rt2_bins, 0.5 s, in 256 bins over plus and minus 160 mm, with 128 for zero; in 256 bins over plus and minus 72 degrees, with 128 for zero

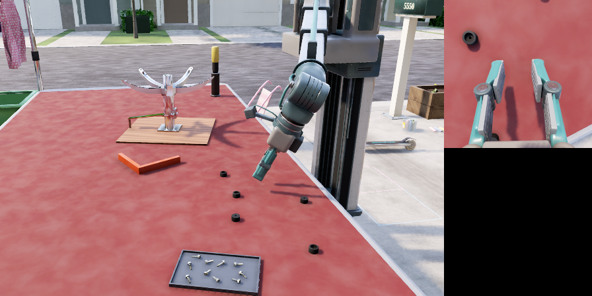R 515 799 50, 36 -26 -90, -47 -88 6, 32. Base. Camera 786 1658 456, -18 -91 -36, -98 20 0

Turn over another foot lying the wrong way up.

0 92 173 125 158 172 138 170 128 128 128
